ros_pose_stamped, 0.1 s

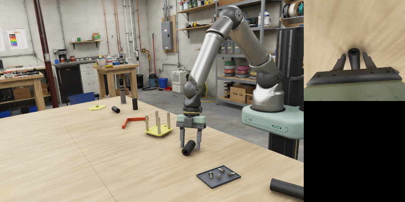R 572 24 18, 21 14 -97, -56 83 0, 54. Base. Camera 1106 687 426, -48 -85 -24, -86 50 -7
pose: {position: {x: 0.5723, y: 0.0239, z: 0.0179}, orientation: {x: -0.288, y: 0.949, z: 0.038, w: 0.123}}
gripper: {position: 0.0542}
base: {forward: 0.0000, left: 0.0000, turn_left: 0.000}

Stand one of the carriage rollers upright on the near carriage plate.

pose: {position: {x: 0.5723, y: 0.0239, z: 0.0189}, orientation: {x: -0.288, y: 0.949, z: 0.038, w: 0.123}}
gripper: {position: 0.0142}
